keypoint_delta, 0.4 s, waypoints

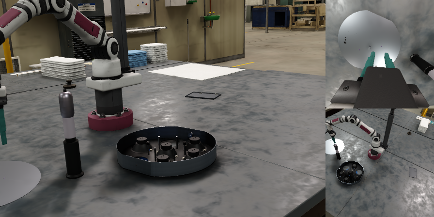R -447 320 910, -3 100 3, 95 2 33, 28. Camera 435, -1 27 96, 100 5 0

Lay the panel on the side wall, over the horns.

R458544473496498511501500489
